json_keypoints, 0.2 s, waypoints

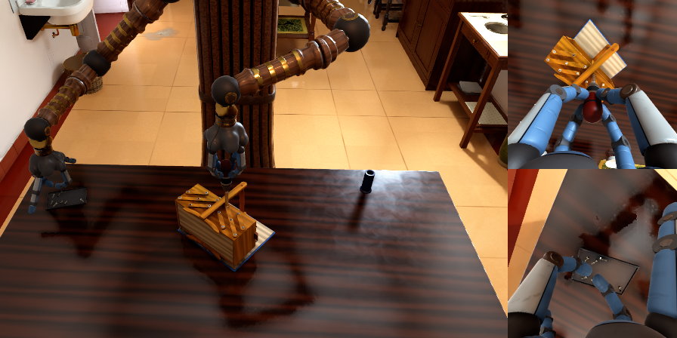R 508 -701 812, -1 -8 -100, 22 97 -8, 10, tips 0 -15 163, 144 0 159, 0 15 163, -146 0 158. L 712 -18 1090, 1 -3 -100, -78 63 -3, 28, tips 0 23 177, 22 0 177, 0 -24 178, -24 0 178. Base. Camera 1720 48 1982, -75 2 -66, 1 100 2
{"right": {"points": [509.5, -691.8, 931.5, 504.6, -715.8, 813.1, 511.1, -686.6, 810.7], "thumb": [0.0, -14.9, 162.8], "index": [144.0, 0.0, 159.5], "middle": [-0.5, 14.7, 162.8], "ring": [-145.9, 0.0, 157.6]}, "left": {"points": [710.1, -14.6, 1209.7, 693.2, -3.2, 1089.0, 730.2, -33.3, 1090.4], "thumb": [0.0, 23.1, 177.4], "index": [22.3, -0.4, 177.3], "middle": [0.5, -24.3, 178.0], "ring": [-24.1, -0.3, 177.7]}, "base": [0.0, 0.0, 0.000]}

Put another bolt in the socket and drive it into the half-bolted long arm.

{"right": {"points": [509.7, -691.8, 931.7, 504.7, -715.8, 813.3, 511.2, -686.5, 810.9], "thumb": [0.0, -15.0, 162.8], "index": [146.4, 0.0, 157.8], "middle": [-0.4, 15.1, 162.8], "ring": [-145.5, 0.0, 157.9]}, "left": {"points": [709.9, -14.2, 1206.7, 699.0, -7.7, 1086.3, 724.2, -28.3, 1087.3], "thumb": [3.0, -3.9, 160.4], "index": [-15.7, 0.6, 150.3], "middle": [-0.5, 17.8, 147.0], "ring": [13.9, -0.2, 150.7]}, "base": [0.1, 0.1, 0.000]}
